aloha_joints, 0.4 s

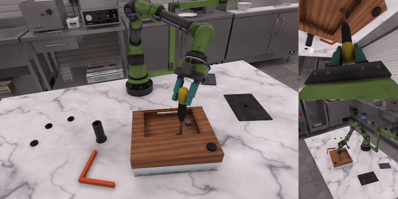R joints 8 28 42 84 151 -90 -59, 500 69 248, 37 -44 -82, 76 65 0, 38. Camera 941 -127 592, -80 16 -58, 23 97 -5
[0.143, 0.492, 0.739, 1.467, 2.632, -1.574, -1.022, 0.41]

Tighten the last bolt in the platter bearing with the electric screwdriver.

[0.144, 0.486, 0.741, 1.458, 2.643, -1.586, -1.028, 0.00]
